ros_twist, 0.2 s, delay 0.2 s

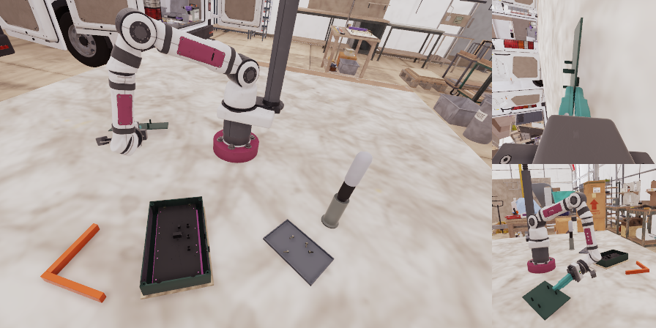R 64 -356 799, -82 -44 -37, 32 17 -93, 2. Camera 697 155 1258, -78 -12 -62, -23 97 10

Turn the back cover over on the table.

twist: {linear: {x: 0.002, y: 0.007, z: 0.176}, angular: {x: -1.01, y: -0.55, z: -0.50}}
gripper: {position: 0.000}
